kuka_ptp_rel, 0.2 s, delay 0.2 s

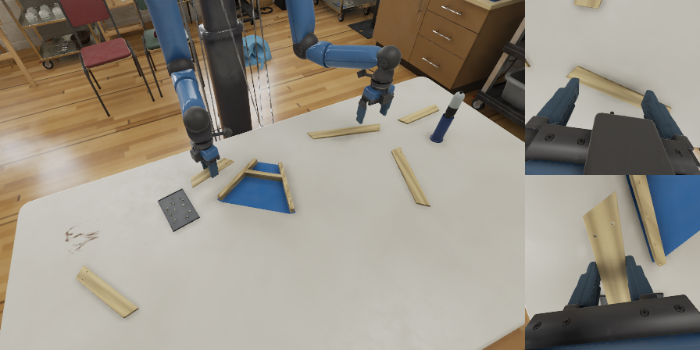R joints 4 -8 106 -1 -97 68, 384 -240 70, 0 -1 -100, 95 30 0, 38. L joints 25 6 99 0 -105 -25, 433 383 120, 0 0 -100, 0 -100 0, 94. Torso joints 749. Base. Camera 1095 -294 832, -61 21 -76, 39 92 -6

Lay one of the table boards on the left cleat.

R: PTP_REL {A1 -7.46, A2 1.75, A3 -1.72, A4 0.25, A5 -0.35, A6 18.57}
R: GRIP(0.4)
